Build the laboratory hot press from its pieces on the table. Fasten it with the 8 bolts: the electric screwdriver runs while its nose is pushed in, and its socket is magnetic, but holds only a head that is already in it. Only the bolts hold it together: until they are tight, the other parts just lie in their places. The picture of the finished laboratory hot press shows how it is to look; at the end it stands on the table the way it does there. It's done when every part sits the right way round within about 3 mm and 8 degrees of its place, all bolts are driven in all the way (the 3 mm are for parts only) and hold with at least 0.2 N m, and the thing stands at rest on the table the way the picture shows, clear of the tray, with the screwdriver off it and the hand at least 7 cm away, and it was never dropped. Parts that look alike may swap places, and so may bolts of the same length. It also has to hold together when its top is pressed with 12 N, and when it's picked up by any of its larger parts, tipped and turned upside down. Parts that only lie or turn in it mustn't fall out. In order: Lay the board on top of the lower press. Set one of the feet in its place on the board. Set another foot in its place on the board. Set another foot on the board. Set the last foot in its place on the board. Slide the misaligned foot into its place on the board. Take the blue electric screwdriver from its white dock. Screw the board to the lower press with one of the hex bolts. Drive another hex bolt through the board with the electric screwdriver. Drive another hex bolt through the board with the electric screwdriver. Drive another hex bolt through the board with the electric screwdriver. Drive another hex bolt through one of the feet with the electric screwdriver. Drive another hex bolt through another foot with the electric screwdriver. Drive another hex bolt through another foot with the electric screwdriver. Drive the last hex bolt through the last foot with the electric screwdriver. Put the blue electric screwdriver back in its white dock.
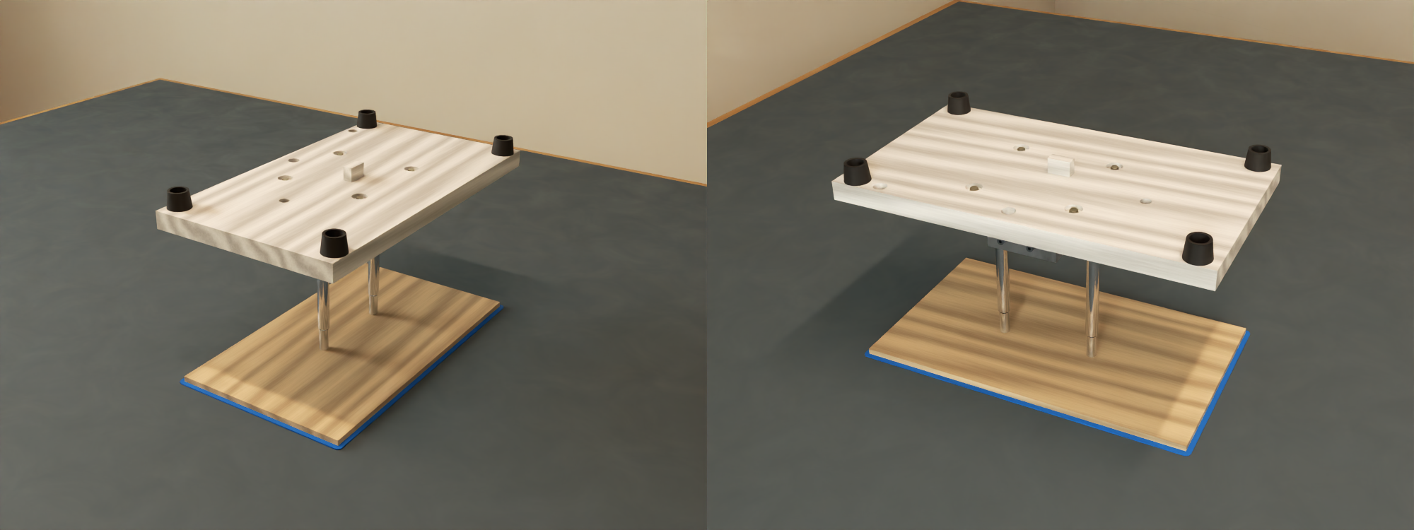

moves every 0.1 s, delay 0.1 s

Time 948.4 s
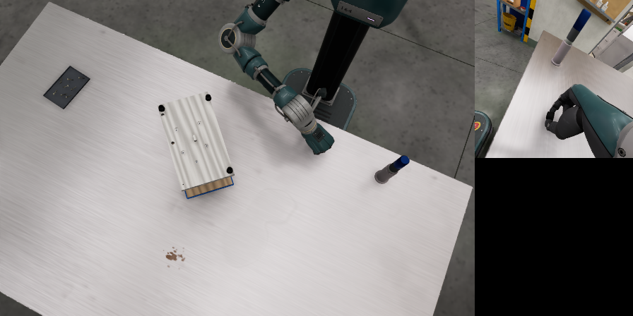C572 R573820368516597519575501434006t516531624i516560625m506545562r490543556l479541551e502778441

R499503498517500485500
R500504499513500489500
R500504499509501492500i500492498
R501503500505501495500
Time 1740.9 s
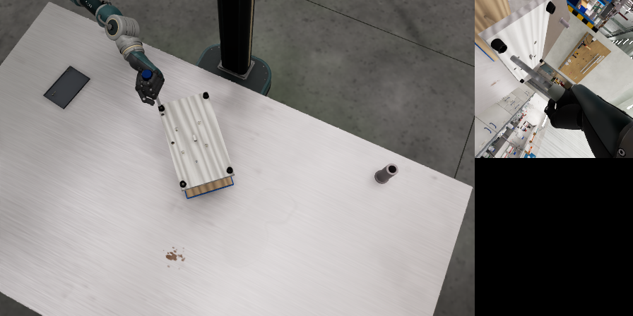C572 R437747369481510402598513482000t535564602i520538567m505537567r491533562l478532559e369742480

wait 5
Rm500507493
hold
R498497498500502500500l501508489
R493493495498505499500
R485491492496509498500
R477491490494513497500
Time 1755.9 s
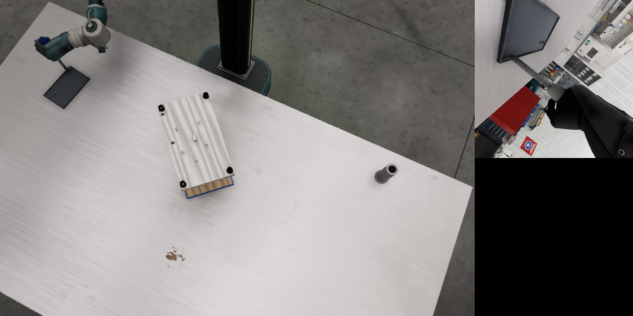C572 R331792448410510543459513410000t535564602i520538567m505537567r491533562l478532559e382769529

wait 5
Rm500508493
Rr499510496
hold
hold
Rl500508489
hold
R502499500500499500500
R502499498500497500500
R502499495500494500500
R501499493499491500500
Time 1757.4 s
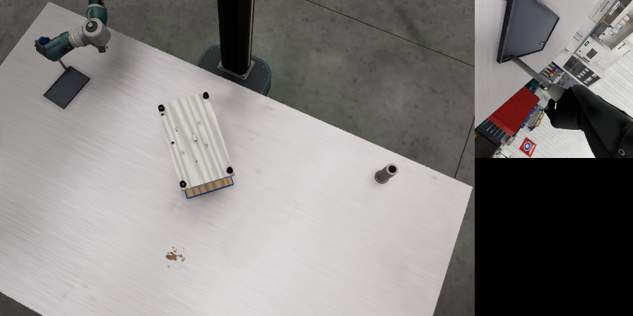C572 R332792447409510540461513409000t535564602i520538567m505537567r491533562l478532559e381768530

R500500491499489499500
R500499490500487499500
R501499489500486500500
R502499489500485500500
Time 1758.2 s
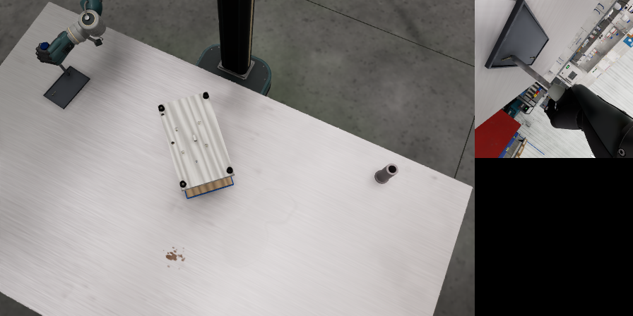C572 R331793437401511506496513401000t535564602i520538567m505537567r491533562l478532559e377757537

R502500495500493500500
R502500497500495500500
hold
hold
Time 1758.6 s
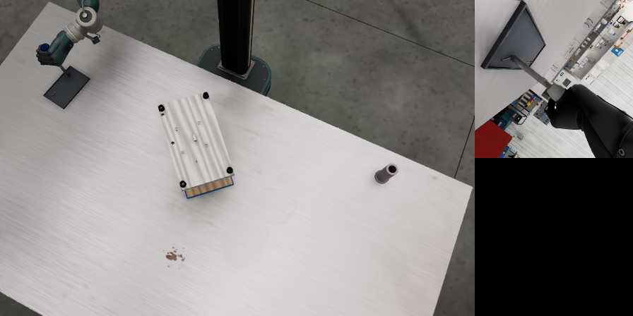C572 R331793435401511497505513401000t535564602i520538567m505537567r490533562l478532559e376754538

R501498500
R501497500
R501494500
R501491501
R501491501m500508494
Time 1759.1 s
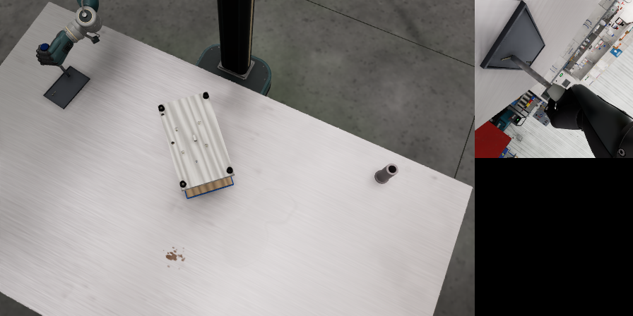C572 R331792435401511497505513401000t535564602i520538567m505537567r490533562l478532559e375753538

R502493500l501508489
R502495500
Rr499510496
R501498500
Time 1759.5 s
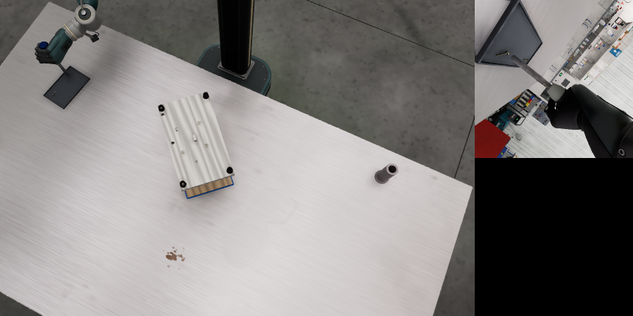C572 R331790435401511497505513401000t535564602i520538567m506537567r490533562l478532559e375753538

hold
hold
Rm500507493
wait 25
Ri501506490
hold
Rl500508488
hold
hold
Rm499508493
hold
hold
hold
hold
hold
hold
hold
Ri500506490l501508489
hold
hold
hold
Rm500508493
hold
hold
hold
hold
hold
hold
hold
hold
hold
hold
Rm500508493
hold
hold
hold
hold
hold
Rl500508490
hold
hold
Rr499509496
hold
hold
hold
hold
hold
hold
Rl501508489
hold
hold
hold
hold
hold
hold
hold
R501499501l500508489
R497496502503501499500
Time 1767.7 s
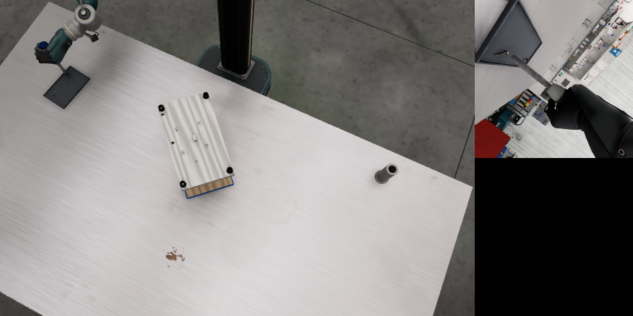C572 R331790435401511497505513401000t535564602i520538567m505537567r491533562l478532559e375753538

R492492504507503499500
R485489506513506498500
R480490508519508495500
R477498509527508491500
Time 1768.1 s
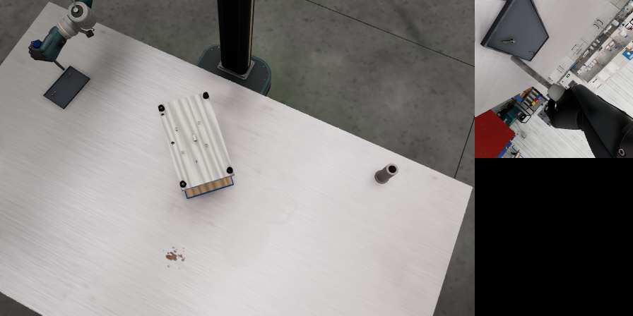C572 R325787438401514507498530405000t535564602i520538567m505537567r491533562l478532559e372748536

R478509510533507486500
R484520505536502481500
R493528498535496477500r498509496
R504534488530489474500
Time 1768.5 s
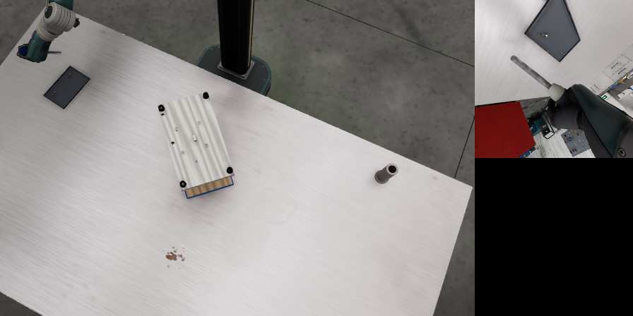C572 R318795441407530521507571430000t535564602i520538567m505537567r491533562l478532559e369749525

R512535480525484471500
R518532472519480470500
R522528466513477471500
R525521461505474473500
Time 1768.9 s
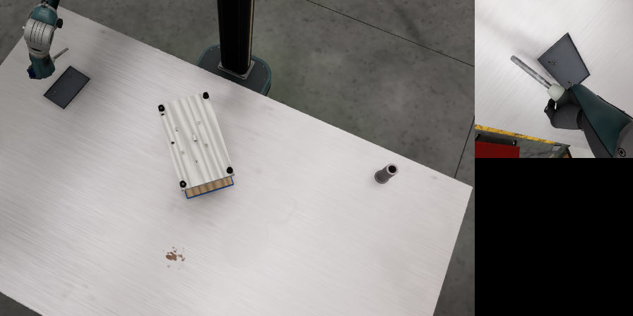C572 R324810429421561511553575461000t535564602i520538567m505537567r490533562l478532559e370755508

R526513457500474475500
R526505457496475478500l501508489
R525501457493476481500r499509496
R521502463491479485500
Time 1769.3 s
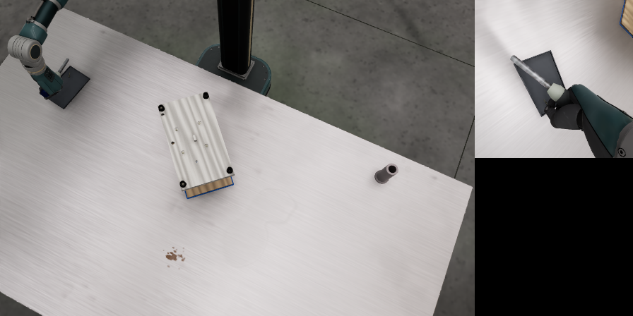C572 R335815410446582483584552484000t535564602i520538567m505537567r490533562l478532559e372758492

R517504470490483488500
R512504478492488491500
R509503484494492494500
R506501491497495497500
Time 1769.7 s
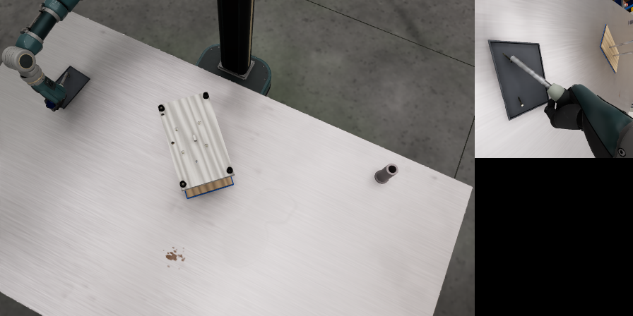C572 R341817398462585464592539496000t535564602i520538567m505537567r490533562l478532559e375759484

Rr499510496
hold
hold
hold
hold
hold
Rm500508494
hold
Rl500508489
hold
Rr499510496
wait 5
Rm500507493
hold
hold
hold
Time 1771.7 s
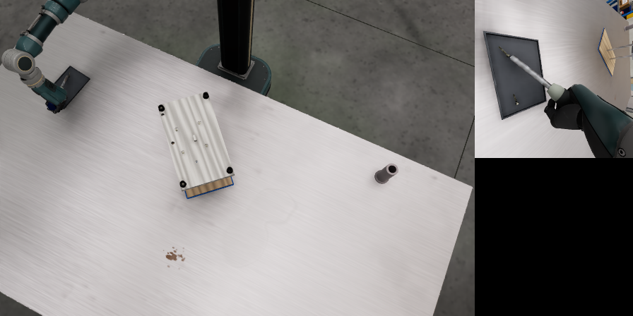C572 R341818398464585463592538497000t535564602i520538567m505537567r491533562l478532559e376759483

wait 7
Rm499508494
hold
hold
Ri500506489
hold
hold
hold
hold
hold
hold
Rm500507493l501508488
hold
Rr499510497
Ri501506490l501508489
hold
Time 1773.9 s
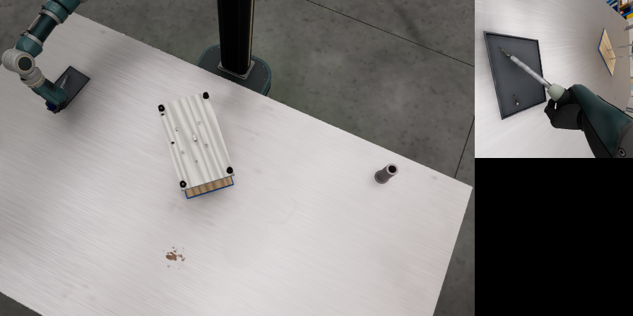C572 R341818398464585463592538497000t535564602i520538567m505537567r491533562l478532559e376759483

hold
Rm500508494
hold
hold
Ri500506490
hold
Rr498510497
hold
hold
Rl500508490
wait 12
Rr499510496
hold
hold
hold
hold
hold
Ri500506489
hold
hold
hold
hold
hold
hold
hold
hold
Rm499508494
hold
hold
hold
hold
hold
hold
hold
hold
hold
Rm500508493
hold
hold
hold
hold
hold
R501499501499501501500
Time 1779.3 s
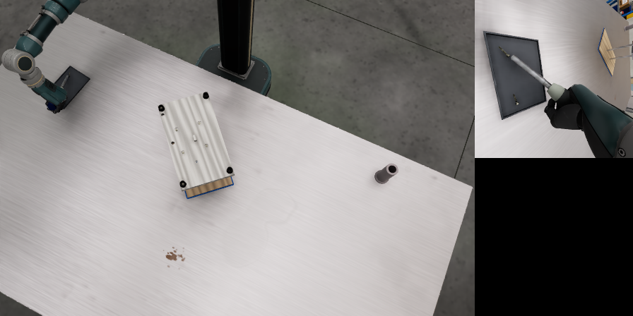C572 R341818398464585463592538497000t535564602i520538567m505537567r491533561l478532559e376759483

R501500502
R502501503498501500500m500508494
R502502502
R502504502
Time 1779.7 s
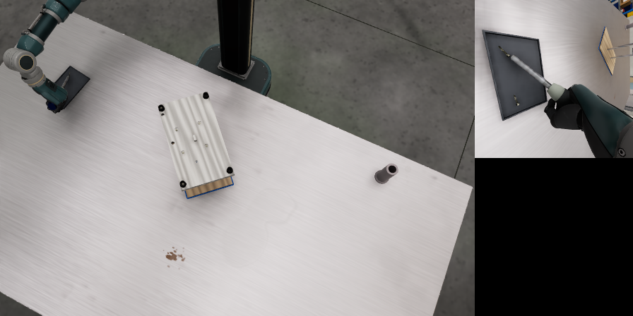C572 R341819398463584461592539495000t535564602i520538567m506537567r491533561l478532559e376760485

R502504501
R501502502
R501500503
R501500504
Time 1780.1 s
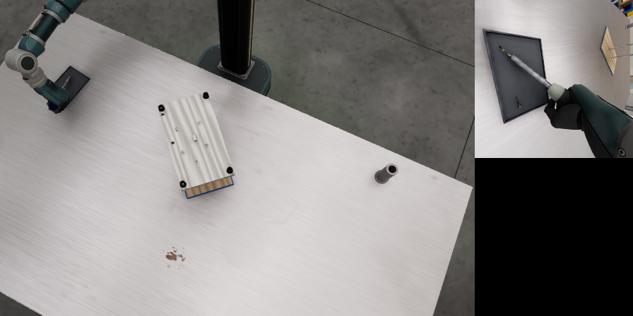C572 R341820399463584461592538495000t535564602i520538567m506537567r491533561l478532559e376761485

R501499504
R501499504
R501499504
R501499505
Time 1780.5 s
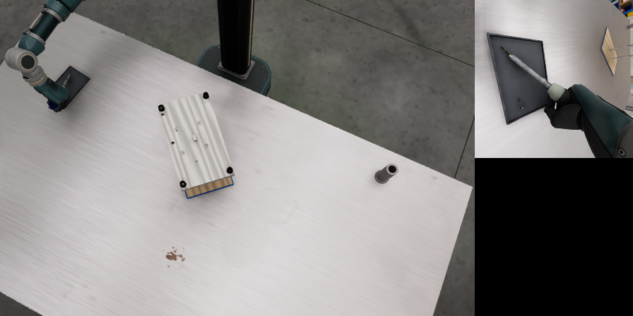C572 R341820400463585462592538495000t535564602i520538567m506537567r491533561l478532559e376761486

R501499506
R501499507
R501499508
R501499508
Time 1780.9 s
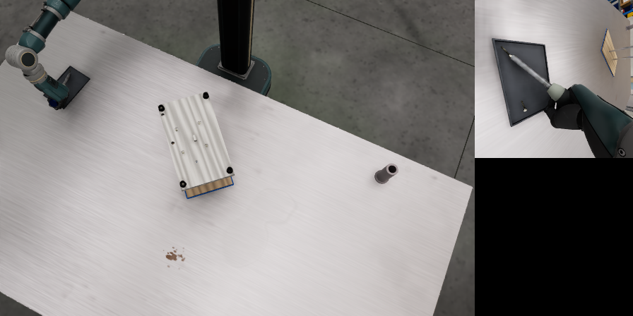C572 R341820403463585462592538496000t535564602i520538567m506537567r491533561l478532559e375761489

R501499507
R501500506
R501500504l500508490
R501500504r498510497
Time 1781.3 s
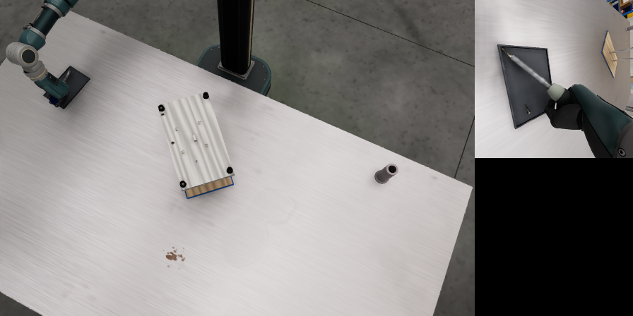C572 R341820404463585462592538495000t535564602i520538567m506537567r491533561l478532559e375761491

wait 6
Rr499510496
hold
hold
hold
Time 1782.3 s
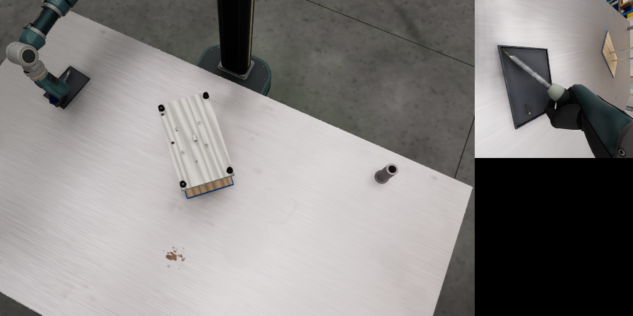C572 R341820405463585462592538495000t535564602i520538567m506537567r491533561l478532559e375762492

hold
Rl500508489
hold
hold
hold
Rr499510496
hold
Rl501508489
hold
Rm500507493
hold
hold
hold
hold
hold
Rm499508494
Rr499510497
hold
hold
hold
hold
hold
Rm500508494
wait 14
R502500501l500508490
R502500500
R501500500
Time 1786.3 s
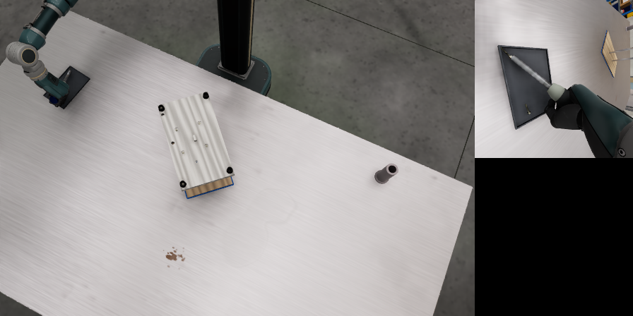C572 R341820404463585462592538495000t535564602i520538567m505537567r491533562l478532559e375762491

R499500500m500508493
R499499501
R500499503
hold
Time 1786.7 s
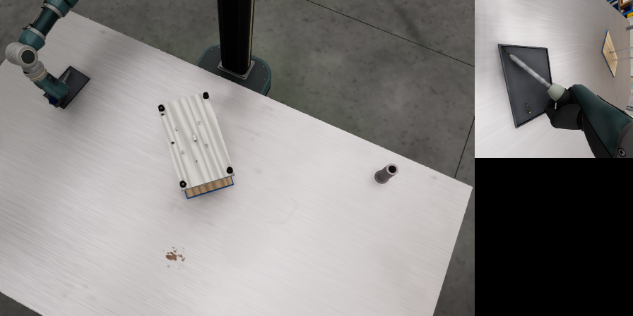C572 R340820404463585462592538495000t535564602i520538567m505537567r491533562l478532559e375761491

R500500504
Rl500508489
R501499503
Rm500508494
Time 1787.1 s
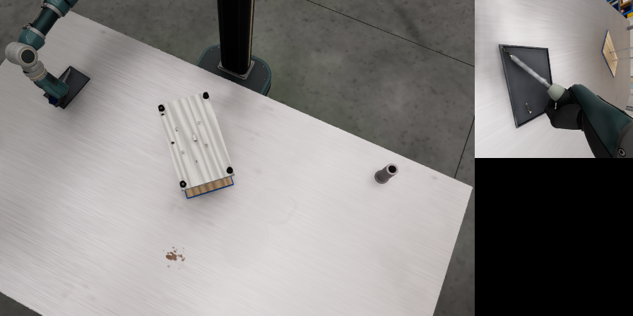C572 R340820404463585462592538495000t535564602i520538567m505537567r491533562l478532559e375761491

hold
hold
Ri501505489
Rr498510496
hold
Rl501508489
hold
hold
hold
hold
hold
Ri500506489
hold
Rr499510497
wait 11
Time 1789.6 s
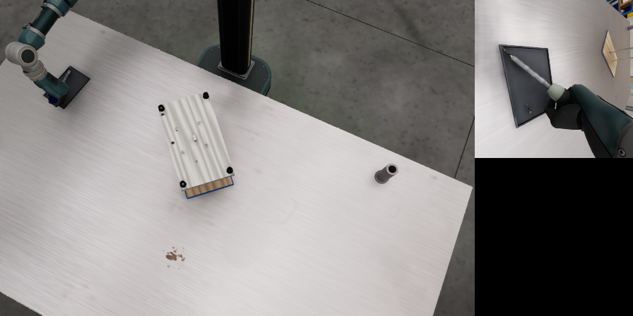C572 R340820405463585462592538495000t535564602i520538567m506537567r491533562l478532559e375761491

hold
hold
hold
Rl500508490
hold
hold
Ri500506490
hold
hold
hold
Rm499508493
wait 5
R499501502501502505500
R497502502503505511500
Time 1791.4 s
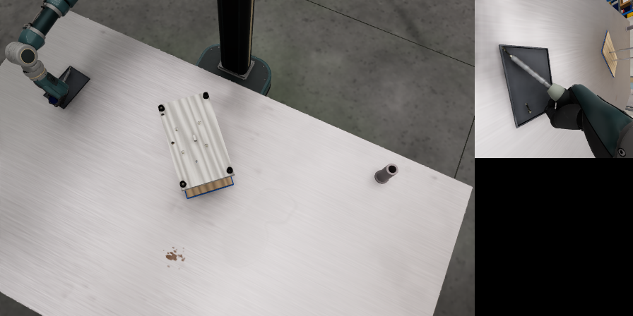C572 R340820405462584462592539495000t535564602i520538567m505537567r491533562l478532559e375761491

R496502502504507514500i500506489
R496502502504507515500l500508489
R497502503504507515500m500508494
R498501503503507515500
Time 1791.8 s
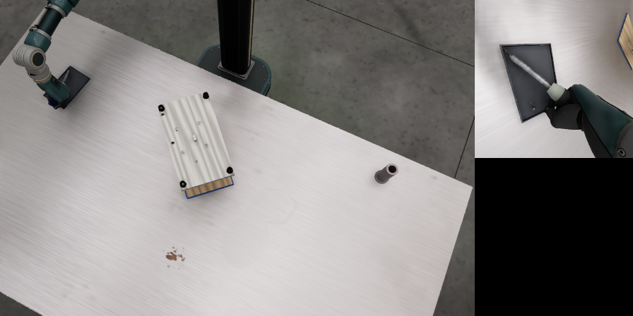C572 R337821405443577472582556490000t535564602i520538567m505537567r491533562l478532559e374761492

R498499503501507516500
R498497504499507516500l501508489
R499497504499507515500
R499497503500506515500
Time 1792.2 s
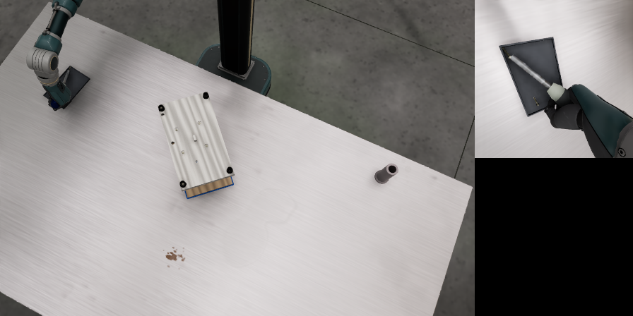C572 R335820406425564480567573485000t535564602i520538567m505537567r491533562l478532559e375762494

R499498503501506516500r499510496
R499497503500506516500
R500496503499506516500
R500495503498506516500m501508493
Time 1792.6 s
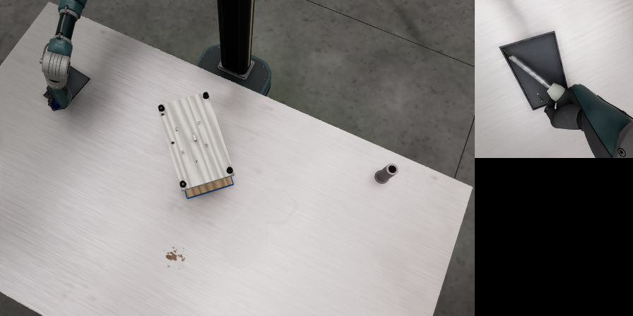C572 R333818407412547489548586482000t535564602i520538567m505537567r491533561l478532559e376764493

R501495503498506516500
R501494504498507516500
R501494504498506516500
R502495504498506516500
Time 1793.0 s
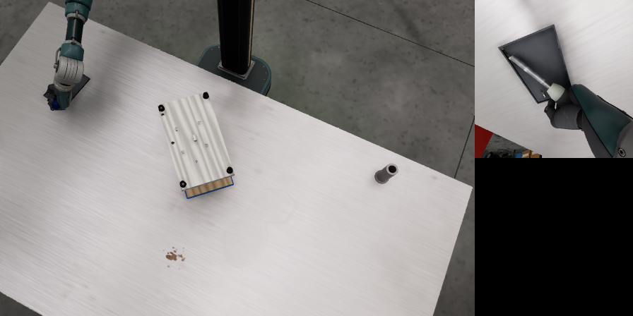C572 R332815408404526497526594478000t535564602i520538567m506537567r491533561l478532559e377766491

R503495504498506516500
R503495504498506516500m499508494
R503495505498506516500
R504495505498506516500
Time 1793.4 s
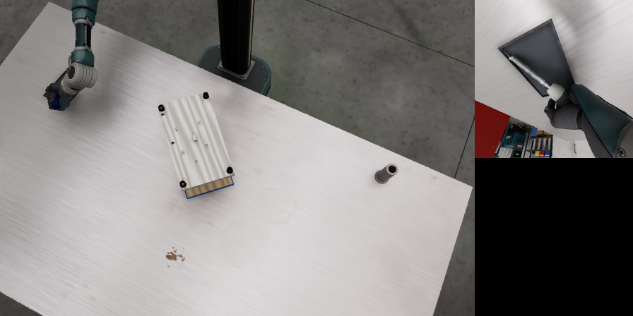C572 R332811410400504505503597476000t535564602i520538567m506537567r491533561l478532559e380768489

R504495505498506516500
R504496504498507516500
R504496504498507516500i501506490
R505496504498506516500
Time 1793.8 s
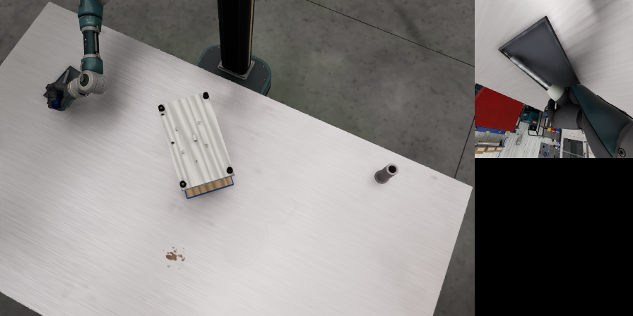C572 R333808411403482514479595476000t535564602i520538567m505537567r491533561l478532559e383771484

R505496504498506516500
R505496504498506515500l500508489
R505497502497504511500
hold
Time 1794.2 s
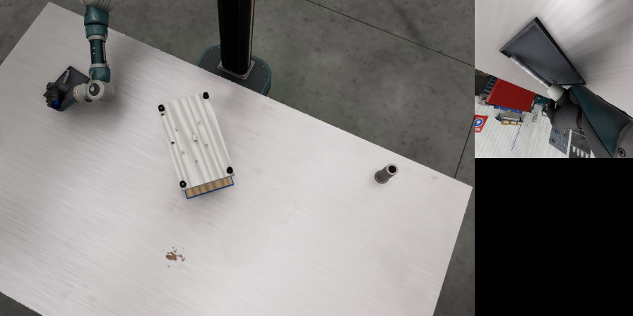C572 R334805412410463522459589478000t535564602i520538567m505537567r491533561l478532559e387773480

R502500501
Ri500506490m500508494
hold
hold
hold
Rr499510497
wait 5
R502500501
R501498501
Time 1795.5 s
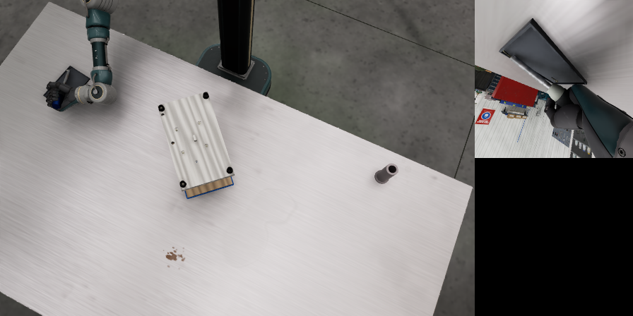C572 R335805413410461522457588478000t535564602i520538567m505537567r491533561l478532559e387773480

R501497502
hold
R502497501
R501497501l501508488
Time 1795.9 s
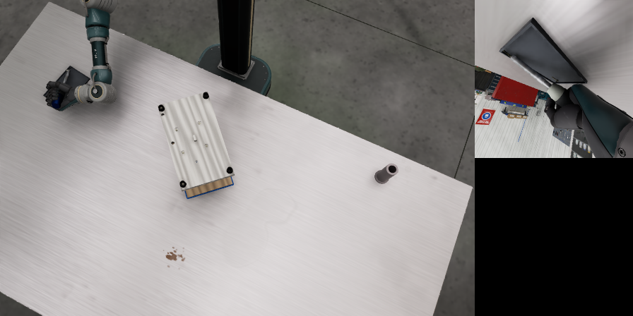C572 R335804413411461523457587477000t535564602i520538567m505537567r491533561l478532559e387773480

R501497501r498510497
R501496502
hold
R501496501
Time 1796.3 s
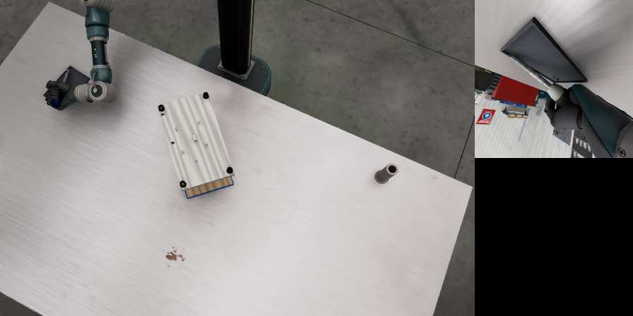C572 R335803413411461523456587476000t535564602i520538567m506537567r490533561l478532559e386773481

R501496500l500508489
R501495500
R501495500
R501495499
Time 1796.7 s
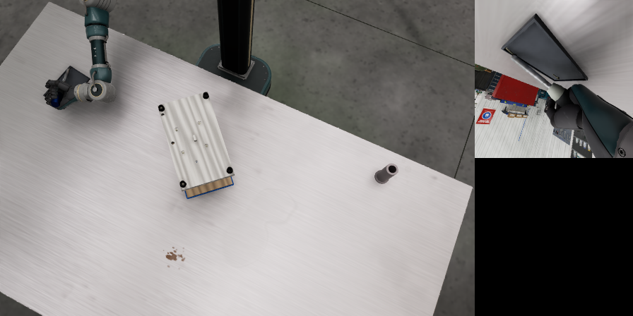C572 R335802413411461523456587477000t535564602i520538567m506537567r490533561l478532559e386772481

R501494499
R501493498
R501493498r499510497
R501494498
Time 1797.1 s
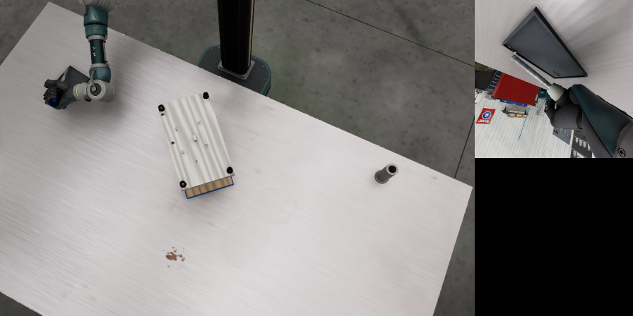C572 R335800412411461523456587476000t535564602i520538567m506537567r491533561l478532559e386772481

R502495499
hold
hold
hold
